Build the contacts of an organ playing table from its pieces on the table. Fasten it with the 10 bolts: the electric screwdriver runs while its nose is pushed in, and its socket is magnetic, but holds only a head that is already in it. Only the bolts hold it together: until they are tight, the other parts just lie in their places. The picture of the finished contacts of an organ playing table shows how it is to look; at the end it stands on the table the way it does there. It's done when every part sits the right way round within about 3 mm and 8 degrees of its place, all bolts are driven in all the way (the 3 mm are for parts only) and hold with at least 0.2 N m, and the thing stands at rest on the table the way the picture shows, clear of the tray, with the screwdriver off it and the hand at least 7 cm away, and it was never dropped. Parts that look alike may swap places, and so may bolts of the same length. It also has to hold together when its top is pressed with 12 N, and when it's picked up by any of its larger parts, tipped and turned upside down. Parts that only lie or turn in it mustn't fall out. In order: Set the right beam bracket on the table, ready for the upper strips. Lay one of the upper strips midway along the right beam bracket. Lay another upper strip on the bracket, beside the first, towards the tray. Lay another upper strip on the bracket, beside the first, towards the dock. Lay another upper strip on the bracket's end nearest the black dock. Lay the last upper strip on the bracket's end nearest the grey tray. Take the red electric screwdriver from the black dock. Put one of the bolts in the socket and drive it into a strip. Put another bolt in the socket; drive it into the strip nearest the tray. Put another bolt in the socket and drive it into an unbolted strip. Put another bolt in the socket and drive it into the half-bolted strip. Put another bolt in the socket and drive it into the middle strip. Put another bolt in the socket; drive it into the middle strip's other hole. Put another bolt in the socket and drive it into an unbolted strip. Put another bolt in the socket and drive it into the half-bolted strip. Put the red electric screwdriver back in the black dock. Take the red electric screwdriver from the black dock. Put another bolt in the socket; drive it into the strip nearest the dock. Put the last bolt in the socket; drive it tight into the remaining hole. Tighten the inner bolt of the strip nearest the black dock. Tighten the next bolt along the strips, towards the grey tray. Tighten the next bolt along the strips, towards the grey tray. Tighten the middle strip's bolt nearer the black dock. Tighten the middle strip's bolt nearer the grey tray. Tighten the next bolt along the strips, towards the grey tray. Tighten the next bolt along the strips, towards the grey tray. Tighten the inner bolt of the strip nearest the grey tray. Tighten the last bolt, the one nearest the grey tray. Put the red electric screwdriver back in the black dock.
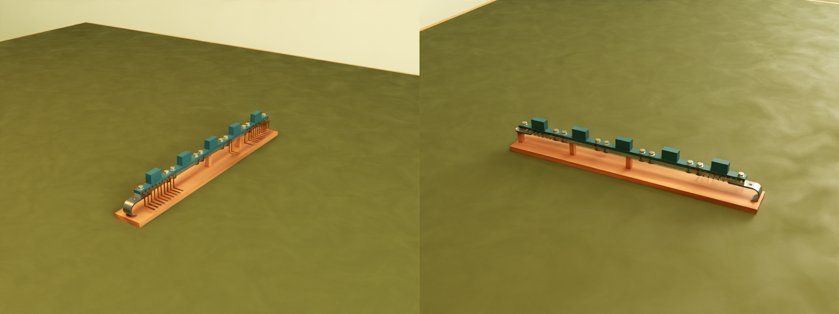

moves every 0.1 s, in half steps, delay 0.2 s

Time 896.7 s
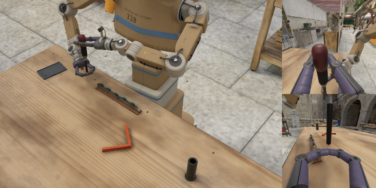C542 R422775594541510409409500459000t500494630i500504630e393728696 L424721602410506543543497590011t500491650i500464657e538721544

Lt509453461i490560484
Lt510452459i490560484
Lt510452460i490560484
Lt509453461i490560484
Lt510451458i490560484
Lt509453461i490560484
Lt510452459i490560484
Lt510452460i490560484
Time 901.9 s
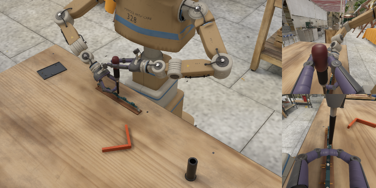C542 R461779566561556444432500426000t500494630i500504630e395722653 L466731570410507543543497590011t500491650i500464657e587717537

Lt510452460i490560484
Lt510453461i490560484
Lt510451458i490560484
Lt510453461i490560484
Lt510452459i490560484
Lt510452460i490560484
Lt510453461i490560484
Lt510451458i490560484
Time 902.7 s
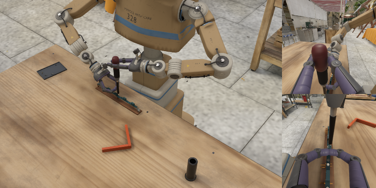C542 R461779566561556444432500426000t500494630i500504630e395722653 L466731570410507543543497590011t500491650i500464657e587717537

Lt510453461i490560484
Lt510452459i490560484
Lt510452460i490560484
Lt510453461i490560484
Lt510451458i490560484
Lt510453461i490560484
Lt510452459i490560484
Lt510452460i490560484
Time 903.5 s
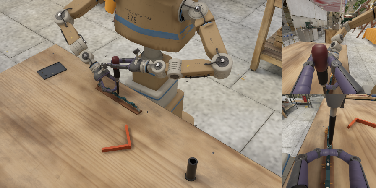C542 R461779566561556444432500426000t500494630i500504630e395722653 L466731570410507543543497590011t500491650i500464657e587717537

Lt510453461i490560484
Lt510451458i490560484
Lt510453461i490560484
Lt510452459i490560484
Lt510452460i490560484
Lt510453461i490560484
Lt510451458i490560484
Lt510453461i490560484
Lt510452459i490560484
Lt510452460i490560484
Lt510453461i490560484
Lt510451458i490560484
Lt510453461i490560484
Lt510452459i490560484
Lt510452460i490560484
Lt510453461i490560484
Lt510451458i490560484
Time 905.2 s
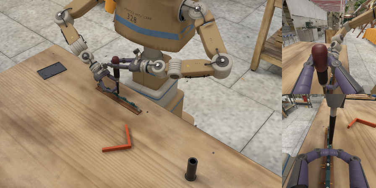C542 R461779566561556444432500426000t500494630i500504630e395722653 L466731570410507543543497590011t500491650i500464657e587717537

Lt510453461i490560484
Lt510452459i490560484
Lt510452460i490560484
Lt510453461i490560484
Lt510451458i490560484
Lt510453461i490560484
Lt510452459i490560484
Lt510452460i490560484
Lt510453461i490560484
Lt510451458i490560484
Lt510453461i490560484
Lt510452459i490560484
Lt510452460i490560484
Lt510453461i490560484
Lt510451458i490560484
Lt510453461i490560484
Lt510452459i490560484
Lt510452460i490560484
Lt510453461i490560484
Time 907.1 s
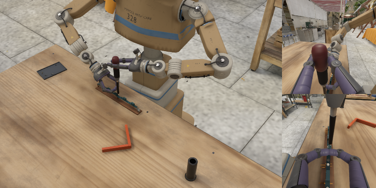C542 R461779566561556444432500426000t500494630i500504630e395722653 L466731570410507543543497590011t500491650i500464657e587717537

Lt510451458i490560484
Lt510453461i490560484
Lt510452459i490560484
Lt510452460i490560484
Lt510453461i490560484
Lt510451458i490560484
Lt510453461i490560484
Lt510452459i490560484
Lt510452460i490560484
Lt510453461i490560484
Lt510451458i490560484
Lt510453461i490560484
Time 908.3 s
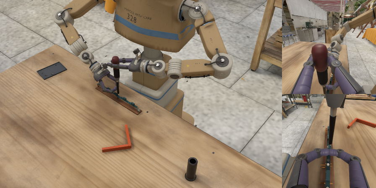C542 R461779566561556444432500426000t500494630i500504630e395722653 L466731570410507543543497590011t500491650i500464657e587717537

Lt510452459i490560484
Lt510452460i490560484
Lt510453461i490560484
Lt510451458i490560484
Lt510453461i490560484
Lt510452459i490560484
Lt510452460i490560484
Lt510453461i490560484
Lt510451458i490560484
Lt510453461i490560484
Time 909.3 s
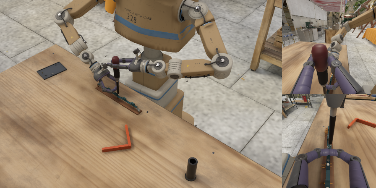C542 R461779566561556444432500426000t500494630i500504630e395722653 L466731570410507543543497590011t500491650i500464657e587717537

Lt510452459i490560484
Lt510452460i490560484
Lt510453461i490560484
Lt510451458i490560484
Lt510453461i490560484
Lt510452459i490560484
Lt510452460i490560484
Lt510453461i490560484
Lt510451458i490560484
Lt510453461i490560484
Lt510452459i490560484
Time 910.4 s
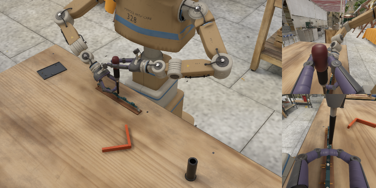C542 R461779566561556444432500426000t500494630i500504630e395722653 L466731570410507543543497590011t500491650i500464657e587717537

Lt510452460i490560484
Lt510453461i490560484
Lt510451458i490560484
Lt510453461i490560484
Lt510452459i490560484
Lt510452460i490560484
Lt510453461i490560484
L502498502t510451458i490560484
L502502502t510453461i490560484
L504506499t510452459i490560484
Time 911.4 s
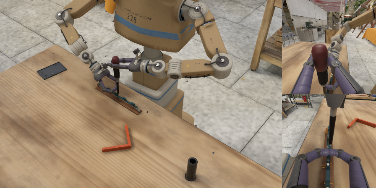C542 R461779566561556444432500426000t500494630i500504630e395722653 L466731570410507543543497590011t500491650i500464657e587717537

L504510499t510452460i490560484
L504510499t510453461i490560484
L502506500t510451458i490560484
L502502500t510453461i490560484
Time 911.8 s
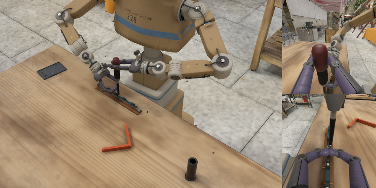C542 R461779566561556444432500426000t500494630i500504630e395722653 L467733569410507543543497590011t500491650i500464657e588718538

Lt510452459i490560484
Lt510452460i490560484
Lt510453461i490560484
Lt510451458i490560484
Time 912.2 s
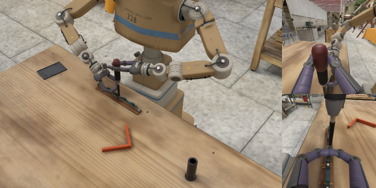C542 R461779566561556444432500426000t500494630i500504630e395722653 L467734569410507543543497590011t500491650i500464657e588718538

Lt510453461i490560484
Lt510452459i490560484
Lt510452460i490560484
Lt510453461i490560484
L501496504t510451458i490560484
Lt510453461i490560484
Lt510452459i490560484
Lt510452460i490560484
Lt510453461i490560484
Lt510451458i490560484
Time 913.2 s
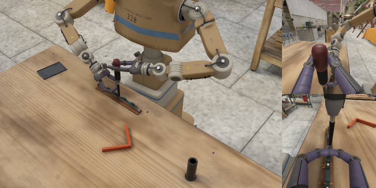C542 R461779566561556444432500426000t500494630i500504630e395722653 L467734569410507543543497590011t500491650i500464657e588718538

Lt510453461i490560484
Lt510452459i490560484
Lt510452460i490560484
Lt510453461i490560484
Lt510451458i490560484
L498498502t510453461i490560484
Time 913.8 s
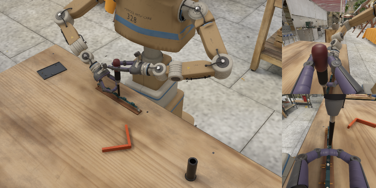C542 R461779566561556444432500426000t500494630i500504630e395722653 L467734569410507543543497590011t500491650i500464657e588718538

L498500502t510452459i490560484
L498502502t510452460i490560484
L500498502t510453461i490560484
L503496503t510451458i490560484
L505496505t510453461i490560484
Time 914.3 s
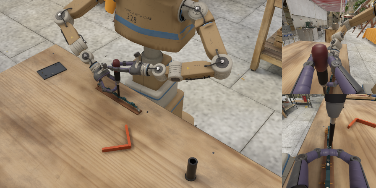C542 R461779566561556444432500426000t500494630i500504630e395722653 L466735569410507543543497590011t500491650i500464657e588719538

L506496507t510452459i490560484
L506496507t510452460i490560484
L503498505t510453461i490560484
Lt510452458i490560484
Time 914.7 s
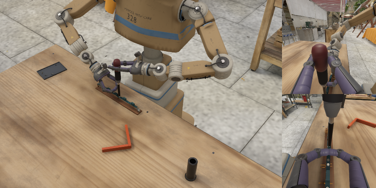C542 R461779566561556444432500426000t500494630i500504630e395722653 L467735570410507543543497590010t500491650i500464657e588719538

L500500502t510453461i490560484
L500500502t510452459i490560484
Lt510452459i490560484
Lt510452460i490560484
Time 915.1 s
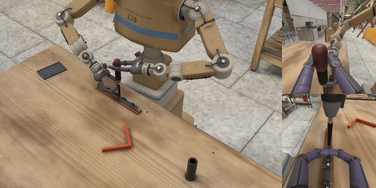C542 R461779566561556444432500426000t500494630i500504630e395722653 L467735570410507543543497590010t500491650i500464657e589719538

Lt510454462i490560484
Lt510451458i490560484
Lt510453461i490560484
Lt510452459i490560484
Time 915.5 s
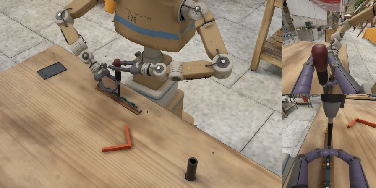C542 R461779566561556444432500426000t500494630i500504630e395722653 L467735570410507543543497590011t500491650i500464657e589719538

Lt510452460i490560484
Lt510451457i490560484
Lt510452460i490560484
Lt510451458i490560484
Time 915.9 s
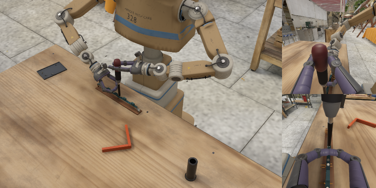C542 R461779566561556444432500426000t500494630i500504630e395722653 L467735570410507543543497590011t500491650i500464657e589719538

Lt510453461i490560484
Lt510454462i490560484
Lt510451458i490560484
Lt510453461i490560484
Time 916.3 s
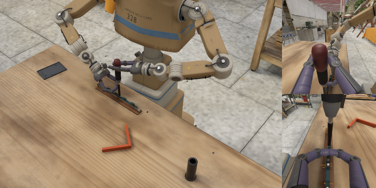C542 R461779566561556444432500426000t500494630i500504630e395722653 L467735570410507543543497590011t500491650i500464657e589719538

Lt510454462i490560484
Lt510451458i490560484
Lt510453461i490560484
Lt510454462i490560484
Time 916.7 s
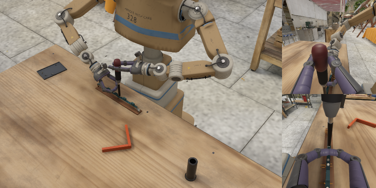C542 R461779566561556444432500426000t500494630i500504630e395722653 L467735570410507543543497590011t500491650i500464657e589719538

Lt510451458i490560484
L500496502t510453461i490560484
L500490502t510451457i490560484
L498486502t510452460i490560484
